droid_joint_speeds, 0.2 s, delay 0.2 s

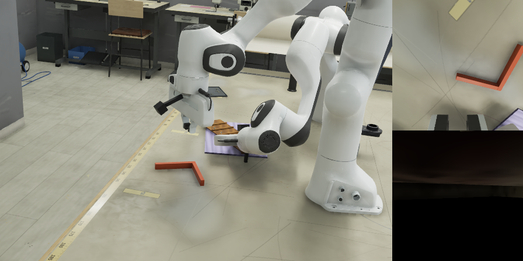R joints 76 62 -6 74 -38 98 -33, 380 127 43, 43 -82 -37, 88 47 0, 6. L joints 12 -8 -27 149 -6 38 32, 481 470 200, 0 0 -100, 68 -74 0, 17. Camera 202 1715 701, 19 -91 -37, -97 -23 7

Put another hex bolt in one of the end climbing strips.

[0.00, 0.01, 0.00, -0.01, 0.00, -0.01, 0.00, 1.00, 0.00, 0.00, 0.00, 0.00, 0.00, 0.00, 0.00, 0.79]
